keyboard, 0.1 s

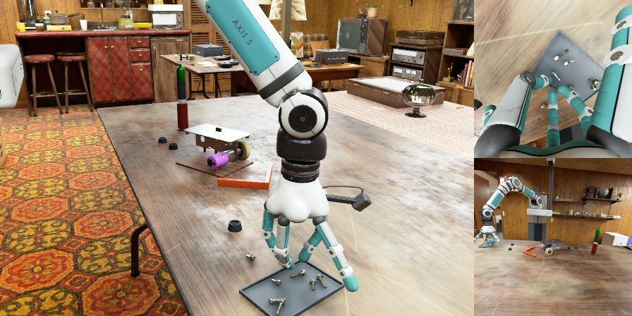R 99 399 600, -1 100 0, -94 0 -33, 18, tips 0 -17 147, 112 -37 129, 10 14 146, -10 14 147, -113 -36 129. Base. Camera 437, 0 35 94, 100 0 0

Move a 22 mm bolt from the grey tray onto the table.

> d3 f5 s1
